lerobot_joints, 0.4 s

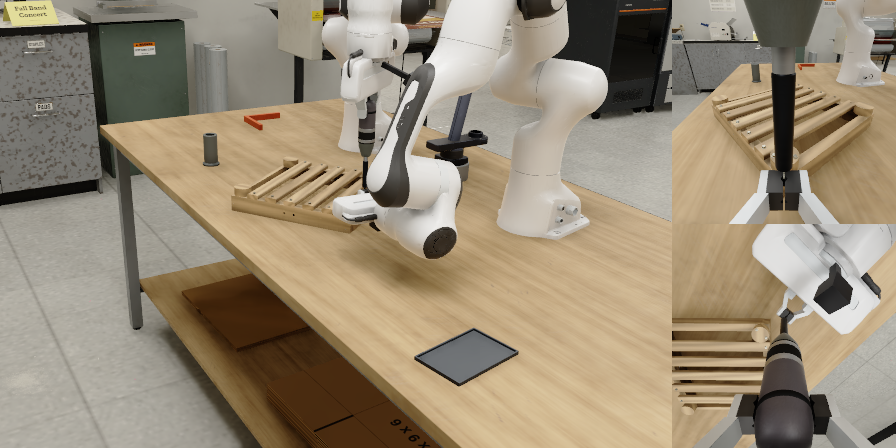R joints 45 39 18 68 -11 74 -63, 461 263 298, -1 1 -100, 82 57 0, 35. L joints -23 33 6 133 67 92 15, 461 273 118, -9 -100 -1, -100 9 0, 1. Camera 1286 1488 658, -49 -79 -38, -86 52 3
{"right_j1.pos": 45.2, "right_j2.pos": 39.4, "right_j3.pos": 18.0, "right_j4.pos": 67.6, "right_j5.pos": -11.0, "right_j6.pos": 74.5, "right_j7.pos": -62.7, "right_grip.pos": 43, "left_j1.pos": -23.0, "left_j2.pos": 32.8, "left_j3.pos": 5.9, "left_j4.pos": 133.0, "left_j5.pos": 66.8, "left_j6.pos": 92.3, "left_j7.pos": 14.6, "left_grip.pos": 2}

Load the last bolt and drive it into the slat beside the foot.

{"right_j1.pos": 45.2, "right_j2.pos": 39.4, "right_j3.pos": 18.1, "right_j4.pos": 67.5, "right_j5.pos": -11.0, "right_j6.pos": 74.6, "right_j7.pos": -62.6, "right_grip.pos": 0, "left_j1.pos": -23.0, "left_j2.pos": 32.7, "left_j3.pos": 5.9, "left_j4.pos": 133.1, "left_j5.pos": 66.8, "left_j6.pos": 92.6, "left_j7.pos": 14.6, "left_grip.pos": 0}
